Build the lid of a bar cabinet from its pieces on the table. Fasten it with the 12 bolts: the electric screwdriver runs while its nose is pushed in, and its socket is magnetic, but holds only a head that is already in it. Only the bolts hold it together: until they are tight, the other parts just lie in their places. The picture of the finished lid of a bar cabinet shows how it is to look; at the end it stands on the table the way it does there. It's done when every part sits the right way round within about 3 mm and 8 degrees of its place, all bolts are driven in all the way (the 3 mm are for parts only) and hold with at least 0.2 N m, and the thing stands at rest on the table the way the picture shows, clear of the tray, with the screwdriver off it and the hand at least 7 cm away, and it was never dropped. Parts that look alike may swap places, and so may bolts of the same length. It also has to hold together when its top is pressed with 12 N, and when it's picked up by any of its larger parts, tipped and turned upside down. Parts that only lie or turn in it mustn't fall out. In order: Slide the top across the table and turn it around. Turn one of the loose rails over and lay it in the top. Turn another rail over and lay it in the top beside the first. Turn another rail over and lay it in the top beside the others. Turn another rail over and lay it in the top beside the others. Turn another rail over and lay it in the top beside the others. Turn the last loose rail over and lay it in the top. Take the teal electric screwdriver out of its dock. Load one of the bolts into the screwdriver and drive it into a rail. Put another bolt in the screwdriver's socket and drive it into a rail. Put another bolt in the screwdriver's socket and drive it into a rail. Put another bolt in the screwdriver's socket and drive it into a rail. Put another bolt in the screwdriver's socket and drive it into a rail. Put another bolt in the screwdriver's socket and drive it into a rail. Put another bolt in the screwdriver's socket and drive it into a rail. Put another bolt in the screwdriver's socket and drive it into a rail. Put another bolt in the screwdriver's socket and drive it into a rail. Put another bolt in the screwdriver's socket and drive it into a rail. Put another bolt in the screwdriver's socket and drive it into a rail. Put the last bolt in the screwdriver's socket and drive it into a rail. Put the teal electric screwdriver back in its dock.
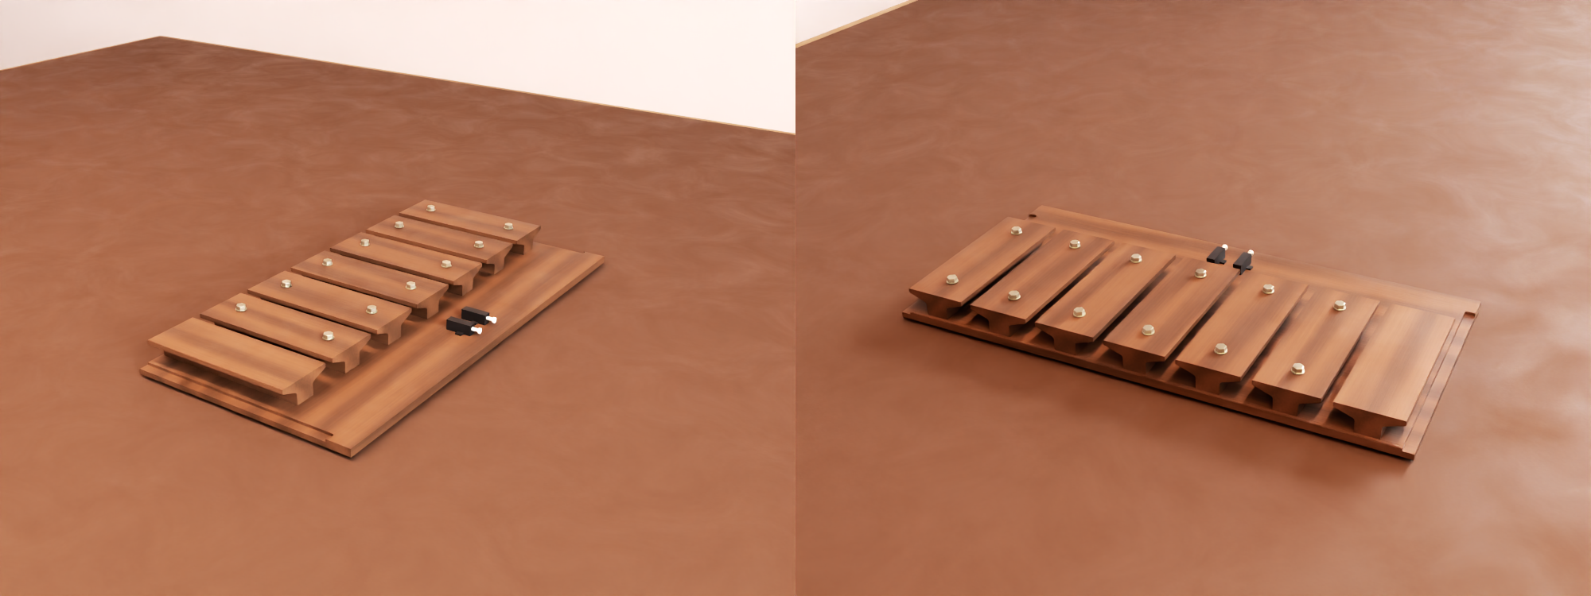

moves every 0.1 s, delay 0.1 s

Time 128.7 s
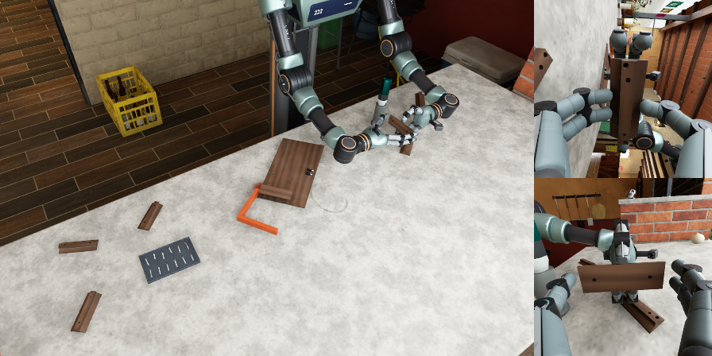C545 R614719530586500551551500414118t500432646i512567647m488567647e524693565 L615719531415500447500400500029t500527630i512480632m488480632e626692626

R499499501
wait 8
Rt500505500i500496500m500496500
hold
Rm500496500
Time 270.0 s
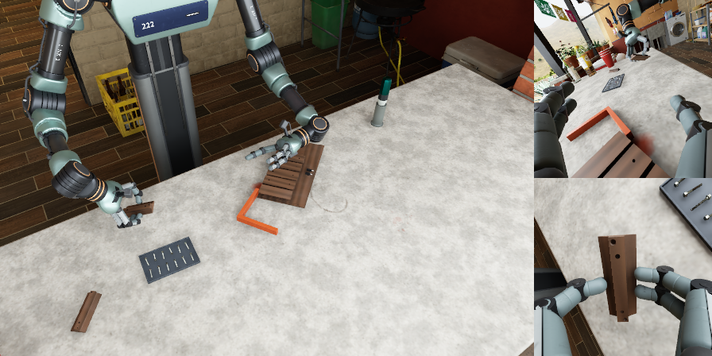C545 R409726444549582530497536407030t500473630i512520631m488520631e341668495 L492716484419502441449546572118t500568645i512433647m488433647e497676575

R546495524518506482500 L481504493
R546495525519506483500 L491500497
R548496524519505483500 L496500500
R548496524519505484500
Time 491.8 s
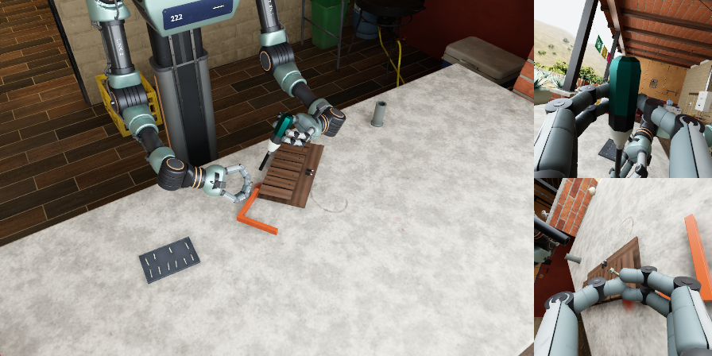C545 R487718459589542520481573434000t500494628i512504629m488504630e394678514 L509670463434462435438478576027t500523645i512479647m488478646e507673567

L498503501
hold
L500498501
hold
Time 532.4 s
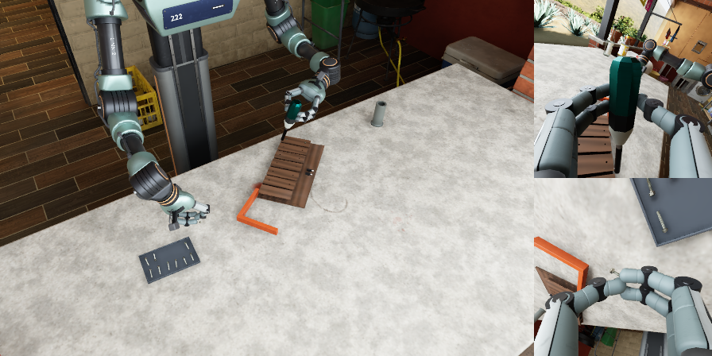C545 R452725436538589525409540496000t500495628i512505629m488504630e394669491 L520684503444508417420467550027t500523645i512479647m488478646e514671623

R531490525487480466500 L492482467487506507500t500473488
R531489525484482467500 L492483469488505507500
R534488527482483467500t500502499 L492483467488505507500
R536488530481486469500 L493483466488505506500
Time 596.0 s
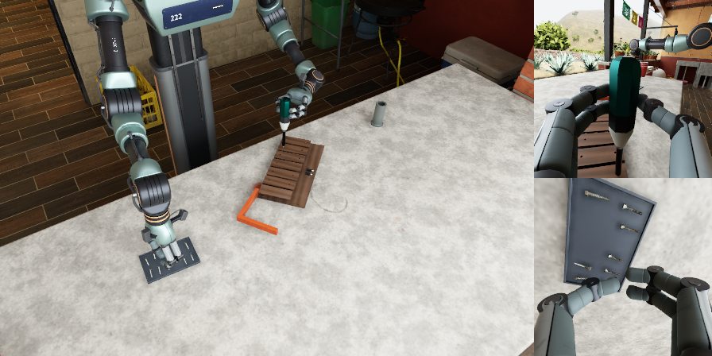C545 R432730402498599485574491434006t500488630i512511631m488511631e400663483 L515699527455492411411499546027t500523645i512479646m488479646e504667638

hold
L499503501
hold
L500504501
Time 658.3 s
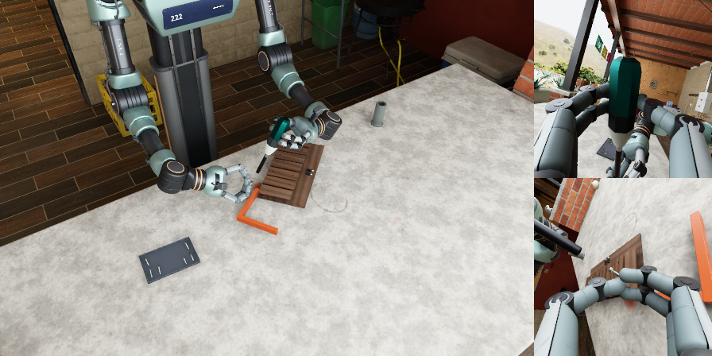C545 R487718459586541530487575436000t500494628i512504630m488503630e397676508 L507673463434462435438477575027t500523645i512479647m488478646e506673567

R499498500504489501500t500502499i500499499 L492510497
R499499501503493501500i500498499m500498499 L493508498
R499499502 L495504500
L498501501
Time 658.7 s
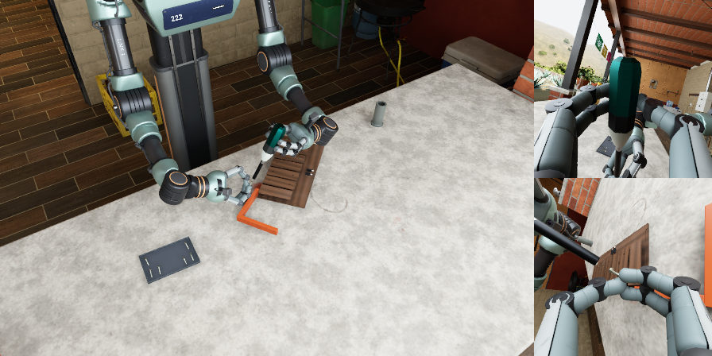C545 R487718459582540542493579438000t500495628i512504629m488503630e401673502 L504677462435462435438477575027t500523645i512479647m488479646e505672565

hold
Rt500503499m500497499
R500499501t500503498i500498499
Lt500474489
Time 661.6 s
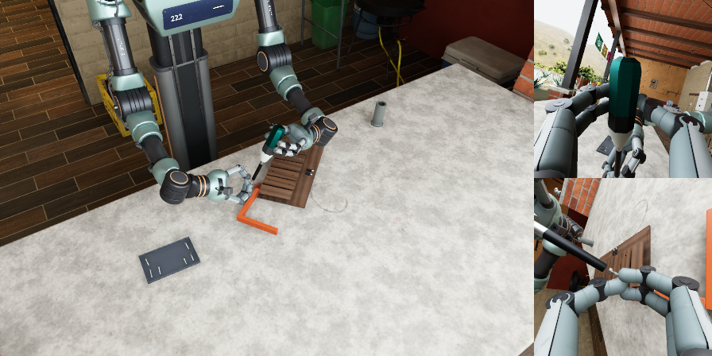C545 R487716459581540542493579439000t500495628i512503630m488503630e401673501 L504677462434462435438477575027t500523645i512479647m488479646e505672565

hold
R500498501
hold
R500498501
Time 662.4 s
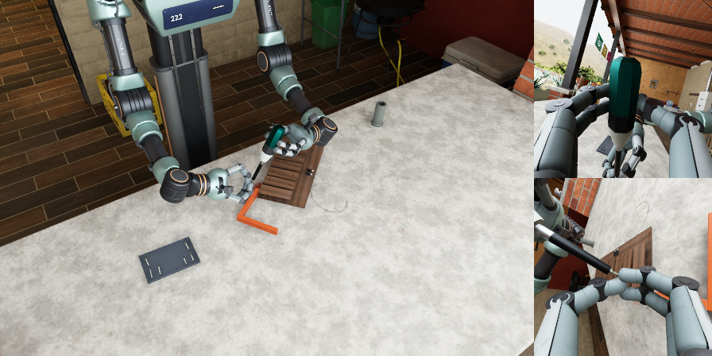C545 R488715459582540542493578438000t500495628i512503630m488503630e401673502 L504677462434462435438477575027t500523645i512479647m488478646e505672565

hold
R500497501
hold
hold
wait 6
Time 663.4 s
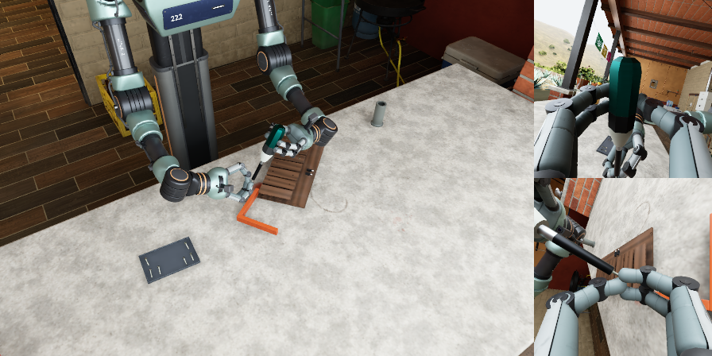C545 R488714459582540542493579438000t500495628i512504630m488503630e401673502 L504677462435462435438477575027t500523645i512479647m488478646e505672565

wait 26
R500499501
Rt500501499i500500499m500500499
Rt500496500i500504500m500504500
Rt500493501i500507501m500507501
Rt500493501i500507501m500507501
Rt500495501
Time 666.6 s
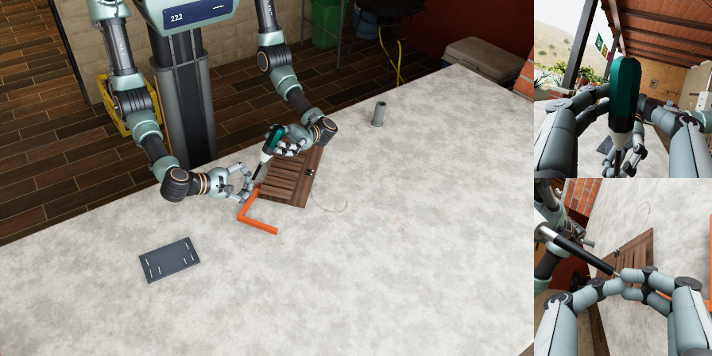C545 R488714459582540542493578438000t500491629i512508630m488507630e401673502 L504677462434462435438477575027t500523645i512479647m488479646e505672565

Ri500502500
hold
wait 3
R496498500 L501494502
R492496497499500500500 L503490504
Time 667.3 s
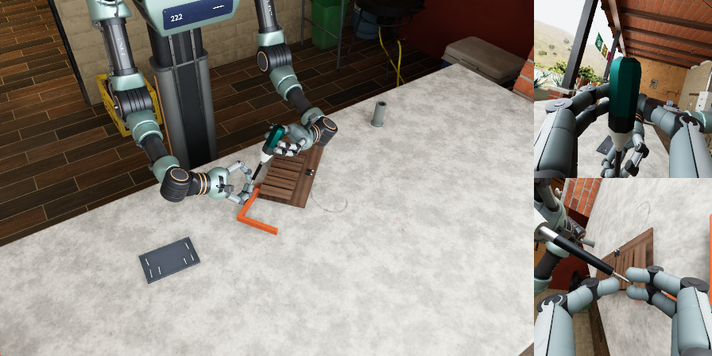C545 R488714459582540542493578438007t500488629i512511630m488511631e401673502 L504677462434462435438477575027t500523645i512479647m488479646e505672565

R485494491496499501500 L505489514500498499500
R478494484493498501500 L506492527501497498500
R469496476486495503500 L507499542502494495500
R464499471479493506500 L508504550502491492500
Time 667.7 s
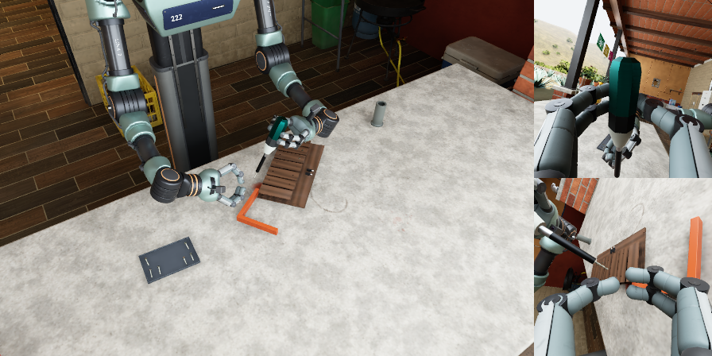C545 R481713453580544540493574433007t500488629i512511630m488511631e397673500 L507674469436464432436478573027t500523645i512479647m488479646e504675572

R463501468473490508500 L508508554503489490500
R465502467470487510500 L508509554503489489500
R466503466468484512500 L507510554504488488500
R467505467468481514500 L507511555504488488500
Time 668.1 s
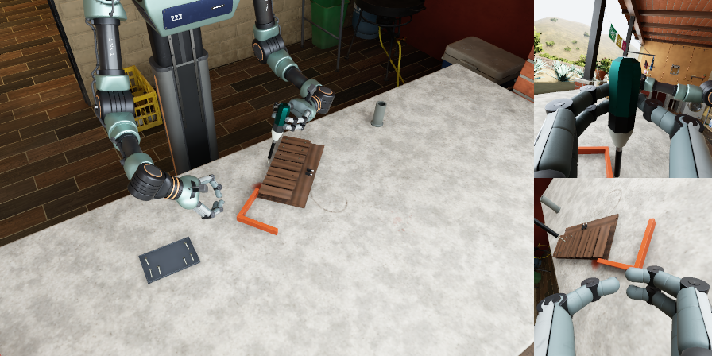C545 R464714438565571528501537407007t500488629i512511630m488511631e390669492 L511679493444480420420487559027t500523645i512479647m488479646e501679606

R469507468469479515500 L505511554504490489500
R471506468470478516500 L504512552504491489500
R470506469473477518500 L503514544502493491500
R467505469476476519500 L502517534501496494500
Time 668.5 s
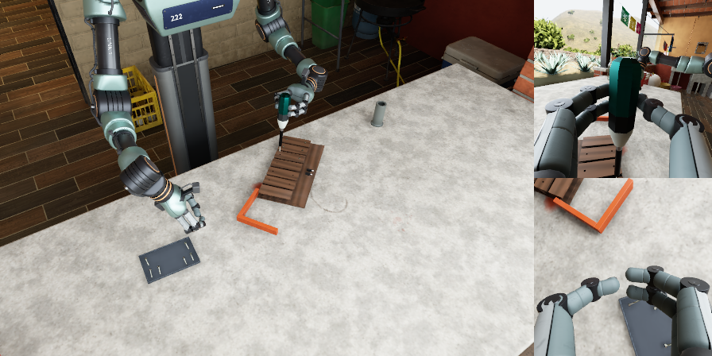C545 R450718424540591510527499404007t500488629i512511630m488511631e391667488 L513685513453493412412497547026t500523645i512479647m488479646e504670633

R465506467478475521500 L501517520501498498500
R464507465480475521500 L500513508
R465508465484477520500 L499506502500500500500
R466510467488480518500 L499501500
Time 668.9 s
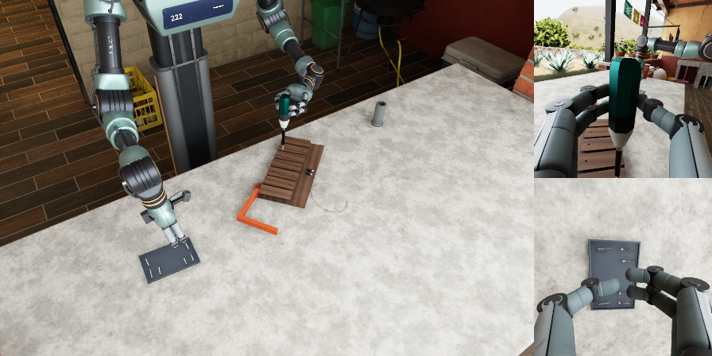C545 R437721411515599495558487419007t500488629i512511630m488511631e393665486 L514691519455494411411498545026t500523645i512479647m488479646e504668636

R472513474491485514500
R478517481494490510500
R488516490497495506500
R496512497
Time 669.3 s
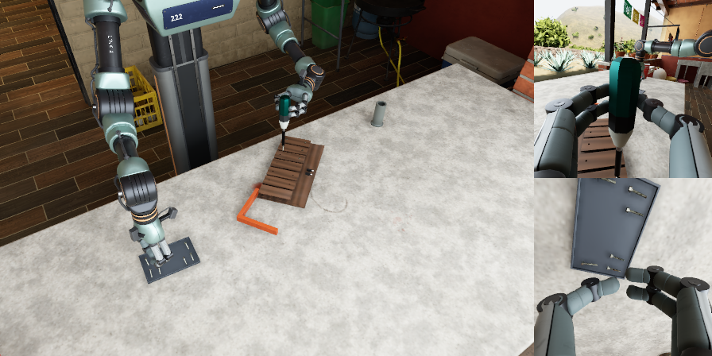C545 R425727399498599486574492434007t500488629i512511630m488511631e396662481 L514691518454494411411498546026t500523645i512479647m488479646e504668636

R500507501
hold
R499499501
hold
hold
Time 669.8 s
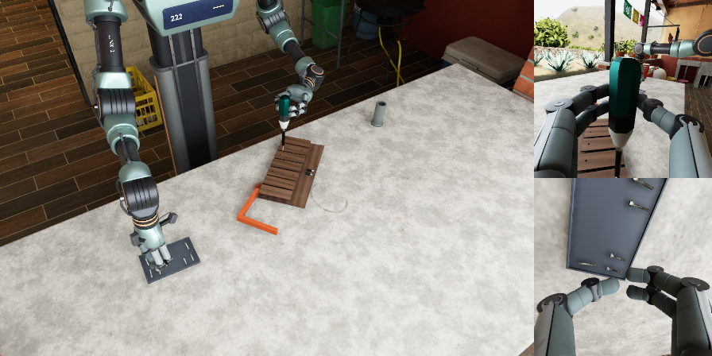C545 R425729399498599485575492434007t500488629i512511630m488511631e397662481 L514691518454494411411498546026t500523645i512479647m488479646e504668636

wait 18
Li500523490
hold
hold
Li500523491
L499500500
L498500500
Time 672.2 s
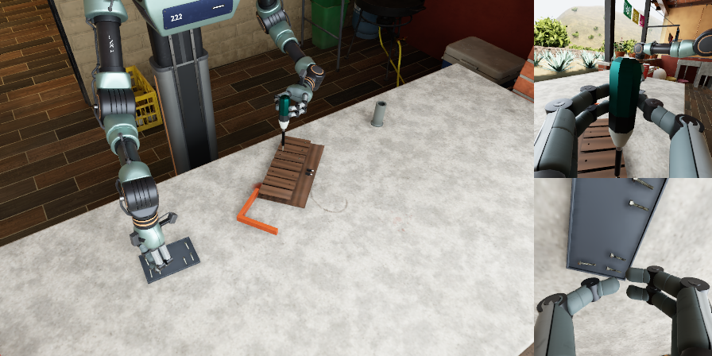C545 R425729399498599485575492434007t500488629i512511630m488511631e397662481 L514691518454494411411498546026t500523645i512479646m488479646e504668636

L497501499
L495501498
L495501497
L495500498
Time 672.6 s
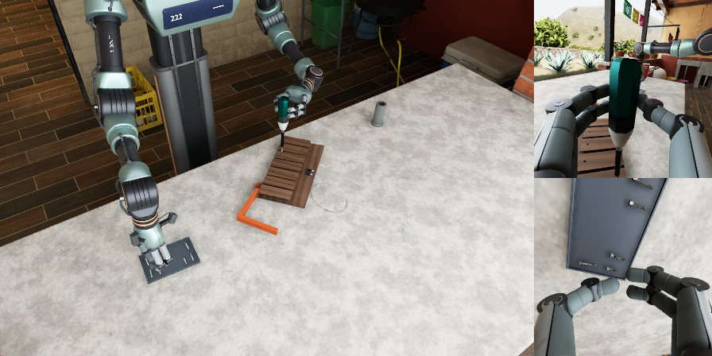C545 R425729399498599485575492434007t500488629i512511630m488511631e397662481 L513692517454494411411498546026t500523645i512479646m488479646e502669634

L496500498
L497501499
L499502500
L499503500
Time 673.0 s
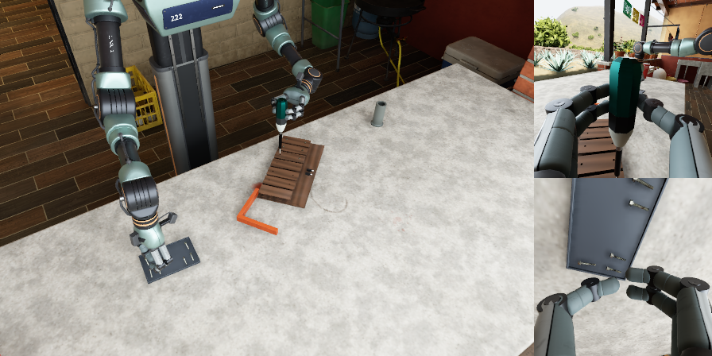C545 R425729399498599485575492434007t500488629i512511630m488511631e397662481 L511693516454494411411498546026t500523645i512479646m488479646e500670633

L500503500
L500504501
L500504502
L500498501
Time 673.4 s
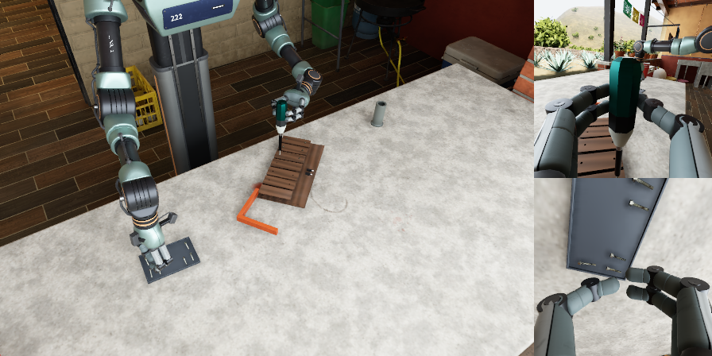C545 R425729399498599485575492434007t500488629i512511630m488511631e397662481 L512694516454494411411498546026t500523645i512479646m488479646e500670632

L500497501
hold
hold
hold
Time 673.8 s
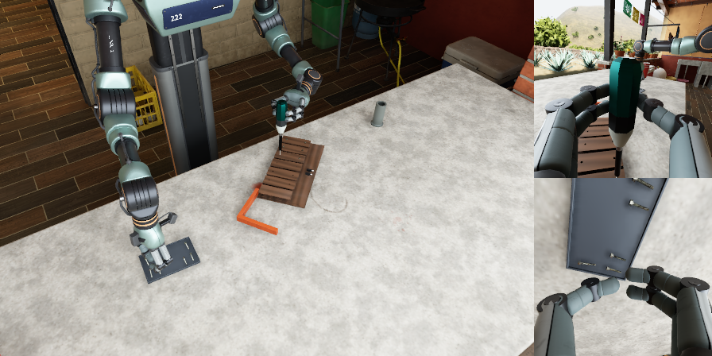C545 R425729399497599485575492434007t500488629i512511630m488511631e397662481 L512695516454494411411498546026t500523645i512479646m488479646e500670633

hold
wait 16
L500498501
L500497501
L500496501
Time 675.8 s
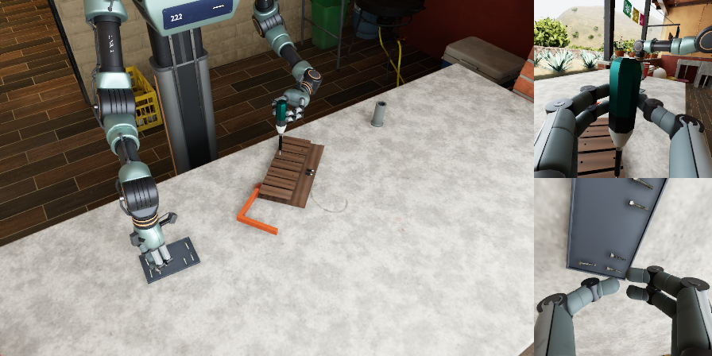C545 R425729399498599485575492434007t500488629i512511630m488511631e397662481 L512694516454494411411498546026t500523645i512479646m488479646e500670633

L500497502
hold
L500500501
L499502500
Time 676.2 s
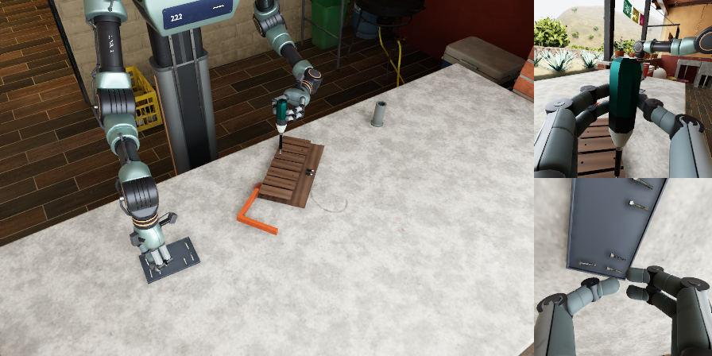C545 R425729399498599485575492434007t500488629i512511630m488511631e397662481 L512694517454494411411498546026t500523645i512480646m488479646e501670633

L499503500
L499504501
L499504501
L499504501
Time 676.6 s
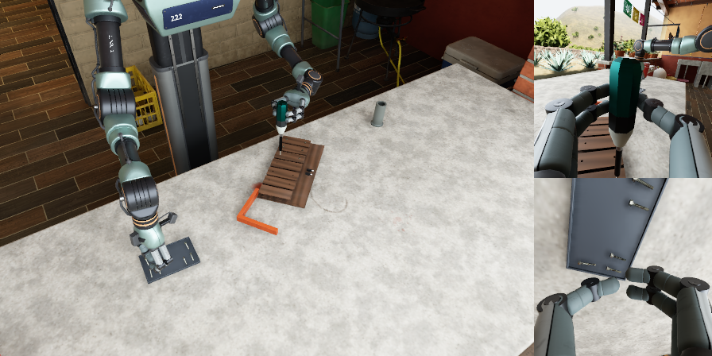C545 R425729399498599485575492434007t500488629i512511630m488511631e397662481 L512696517454494411411498546026t500523645i512479646m488479646e500671632

L500505501
L500505502
L499505502
L498504501
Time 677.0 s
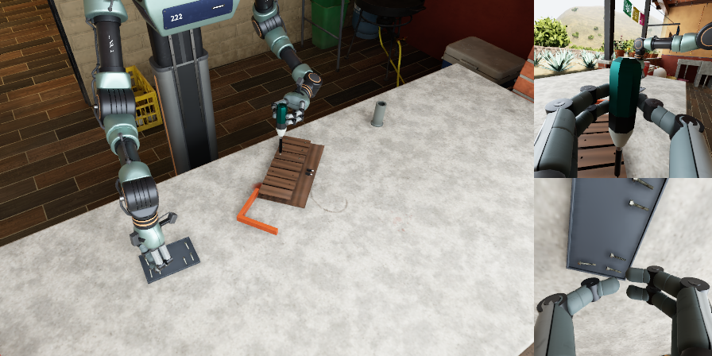C545 R425729399498599485575492434007t500488629i512511630m488511631e397662481 L512698517454494411411498546026t500523645i512480646m488479646e500671631

L500498501
L500497501
hold
hold
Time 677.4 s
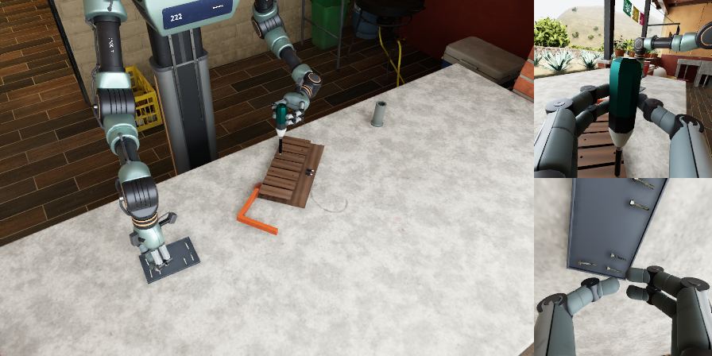C545 R425729399498599485575492434007t500488629i512511630m488511631e397662481 L512698517454494411411498546026t500523645i512480646m488479646e500671631

hold
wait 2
L500499501
L500501501
L500504501
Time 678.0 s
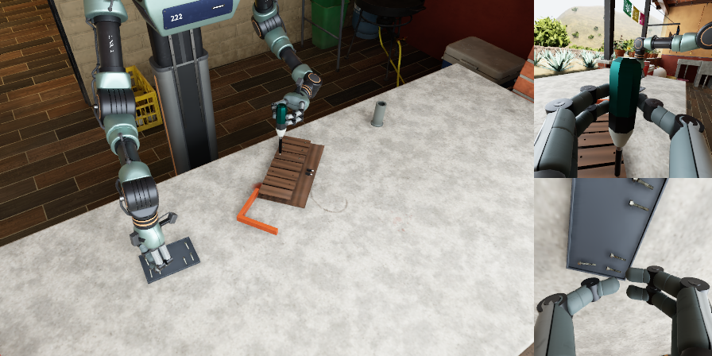C545 R425729399498599485575492434007t500488629i512511630m488511631e397662481 L512698517454494411411498546026t500523645i512479646m488479646e500671631

L499506501
Lm500521492
hold
L501503500
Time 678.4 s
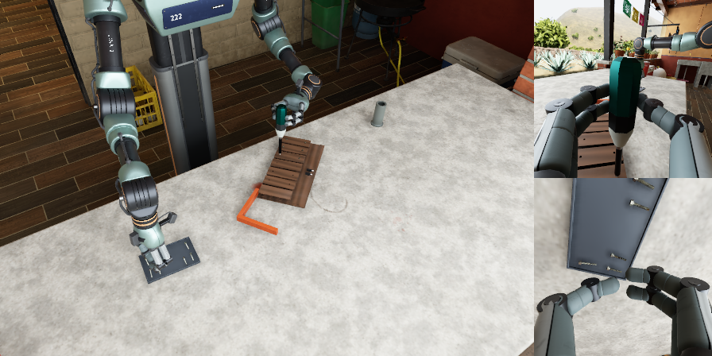C545 R425729400498599485575492434007t500488629i512511630m488511631e397662481 L511699517454494411411498546026t500523645i512480646m488479646e499672630

L501504501
hold
L500504502t500473488i500522491
L500504502
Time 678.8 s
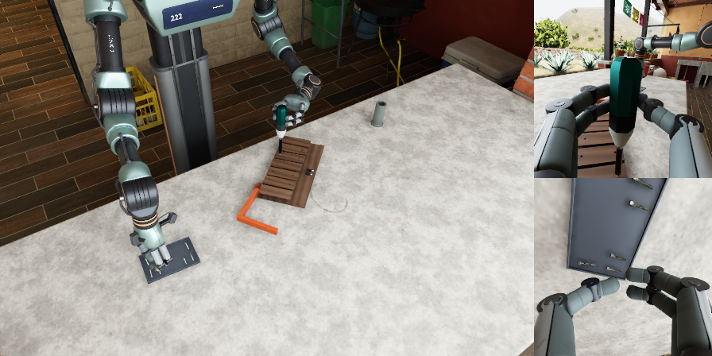C545 R425729399498599485575492434007t500488629i512511630m488511631e397662481 L512699517454494411411498546027t500523645i512480646m488479646e499672630

hold
L499503502
L499504502
L499504502
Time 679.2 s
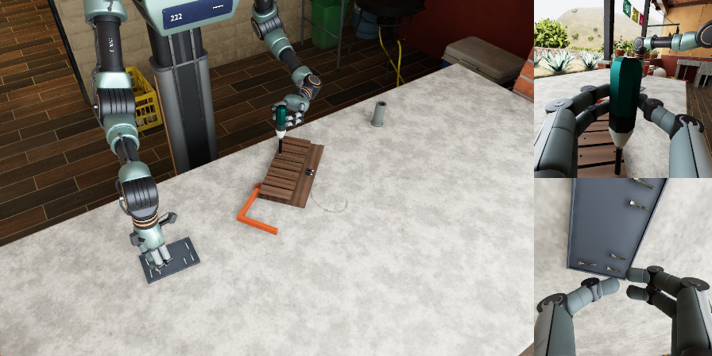C545 R425729399498599485575492434007t500488629i512511630m488511631e397662481 L512699517454494411411499546027t500523645i512480646m488479646e499672630

hold
L499504501
hold
hold
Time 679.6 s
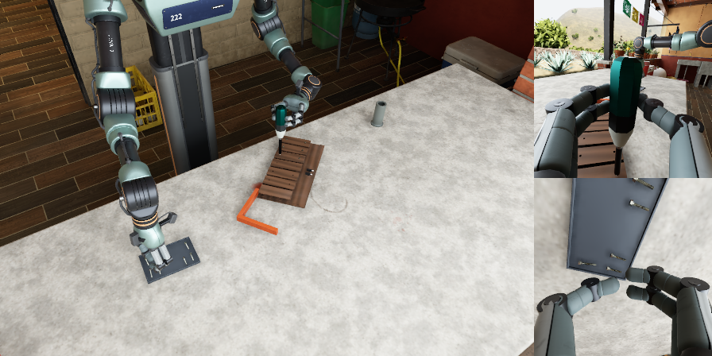C545 R425729400498599485575492434007t500488629i512511630m488511631e397662481 L511700516454493411411499546027t500523645i512480646m488479646e499672630

L500504501
L501504501
hold
L501504501
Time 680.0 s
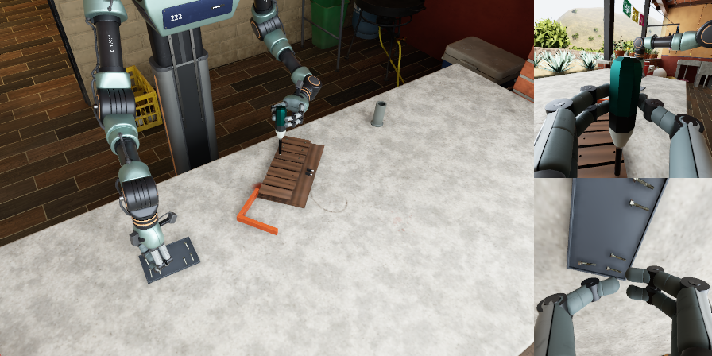C545 R425729400498599485575492434007t500488629i512511630m488511631e397662481 L511700516454494411411499546027t500523645i512480646m488479646e499672630

L501504502
L500504502
hold
hold
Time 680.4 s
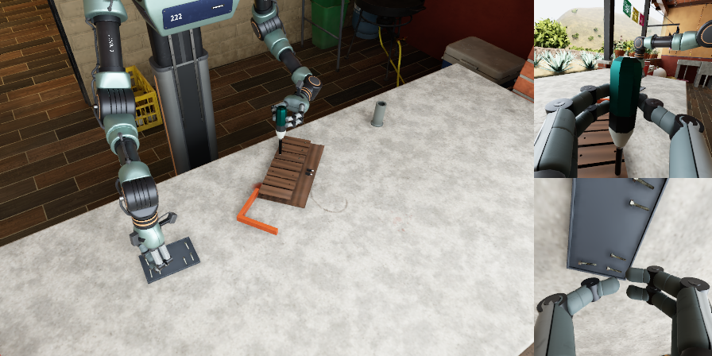C545 R425729400498599485575492434007t500488629i512511630m488511631e397662481 L512700516454494411411499546027t500523645i512480646m488479646e499672630

L500504502
hold
L500504502
hold
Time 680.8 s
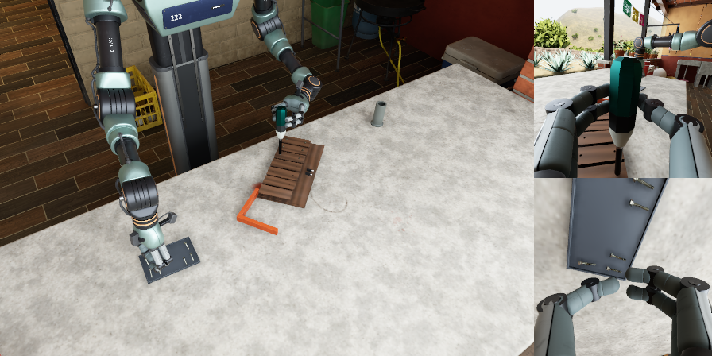C545 R425729399498599485575492434007t500488629i512511630m488511631e397662481 L512700516454494411411499546027t500523645i512480646m488479646e499672630

L500504502
hold
L500504502
hold
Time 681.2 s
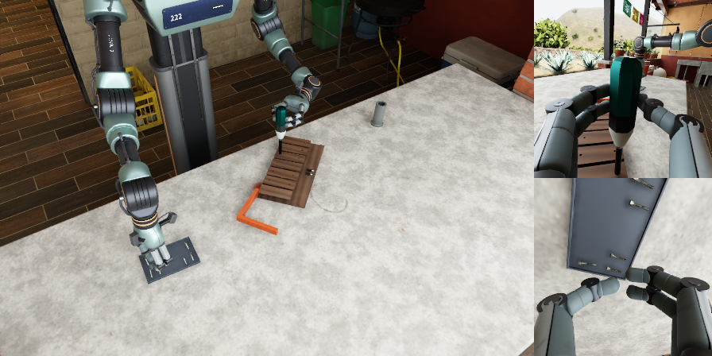C545 R425729399498599485575492434007t500488629i512511630m488511631e397662481 L512700517454494411411499546027t500523645i512480646m488479646e499672630

hold
L500504502
hold
L500504501i500521492
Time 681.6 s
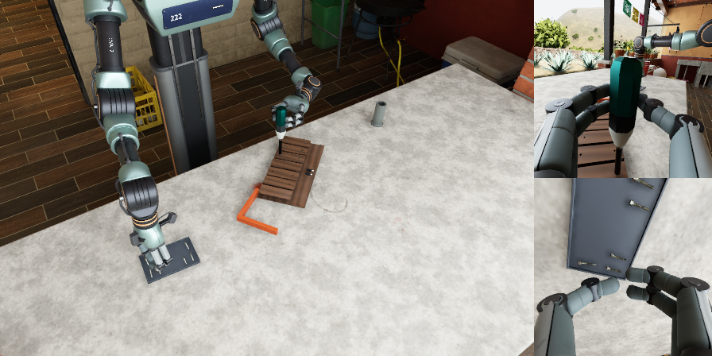C545 R425729399498599485575492434007t500488629i512511630m488511631e397662481 L512700517454494411411499546027t500523645i512480646m488479646e499672630

hold
L500504502
L500505502
hold
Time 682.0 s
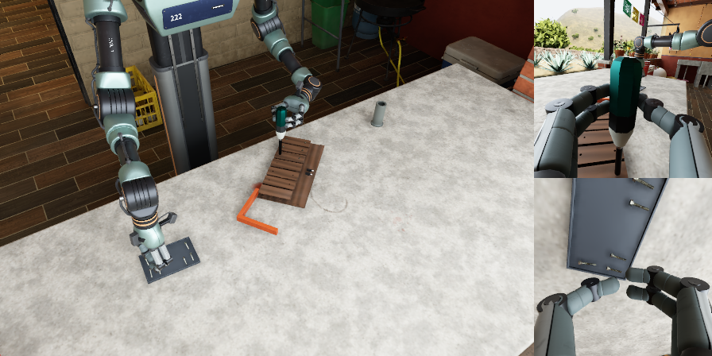C545 R425729399498599485575492434007t500488629i512511630m488511631e397662481 L512701516454493411411499546027t500523645i512480646m488479646e499672629

L500504502
Lm500520493
L500504502
hold
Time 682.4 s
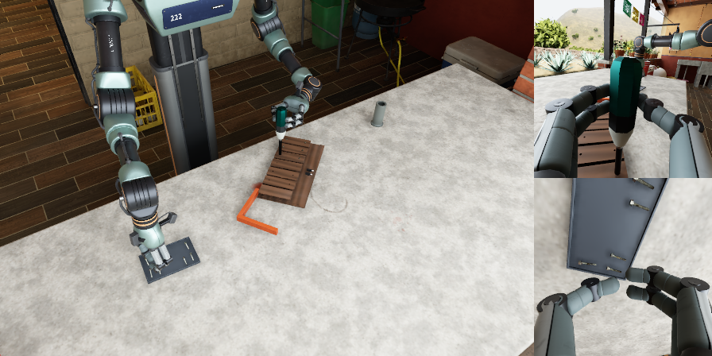C545 R425729399498599485575492434007t500488629i512511630m488511631e397662481 L512701516454494411411499546027t500523645i512480646m488479646e499672629

Lm500520492
L500505502
hold
L500504502
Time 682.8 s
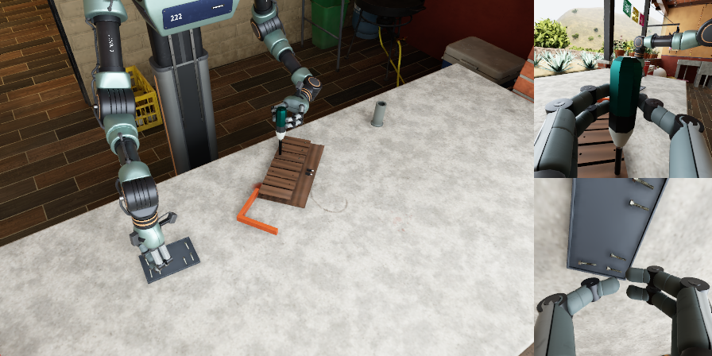C545 R425729400498599485575492434007t500488629i512511630m488511631e397662481 L512701517454493411411499546027t500523645i512480646m488479646e499672629

hold
hold
L500504502
Lt500472487m500519493
